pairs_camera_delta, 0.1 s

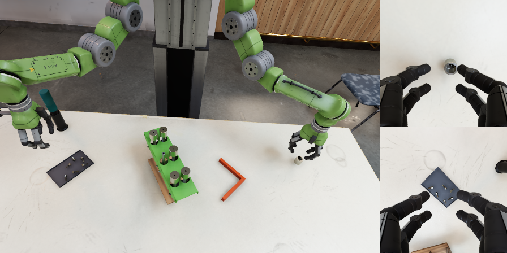R -495 38 775, -7 66 75, -13 -75 65, 42, tips 18 -29 146, 18 29 147, -18 29 147, -18 -29 147. L 462 102 963, -8 66 75, 85 44 -29, 42, tips 18 29 147, 18 -29 147, -18 -29 146, -18 29 147. Base. Camera 1591, 7 -66 -75

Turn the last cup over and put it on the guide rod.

R: position x=+0 y=+0 z=+0 grip=+1 thumb thumb_x=+0 thumb_y=+0 thumb_z=+0 index index_x=+0 index_y=+0 index_z=-1 middle middle_x=+0 middle_y=+0 middle_z=+0 ring ring_x=+0 ring_y=+0 ring_z=+0 | L: position x=+21 y=+6 z=+18 rotation rx=-0.1 ry=+0.5 rz=-0.5 grip=+1 thumb thumb_x=+0 thumb_y=+1 thumb_z=+1 index index_x=+0 index_y=+0 index_z=+1 middle middle_x=+0 middle_y=+0 middle_z=+0 ring ring_x=+0 ring_y=+0 ring_z=+0 | base forward=+0 left=+0 turn_left=+0.0
